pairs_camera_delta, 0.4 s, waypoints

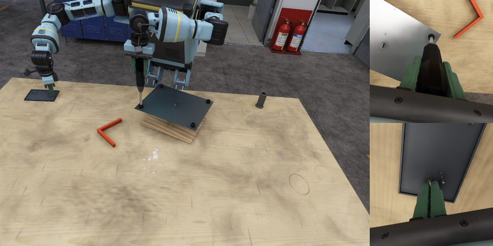R -709 -157 1335, -10 75 65, -48 -61 63, 2. L -187 -217 1043, -10 75 66, -99 -16 3, 33. Base. Camera 837, 10 -75 -65

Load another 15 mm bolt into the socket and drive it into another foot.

R: position x=+0 y=+0 z=+1 grip=-1 | L: position x=+0 y=+2 z=+0 grip=-33
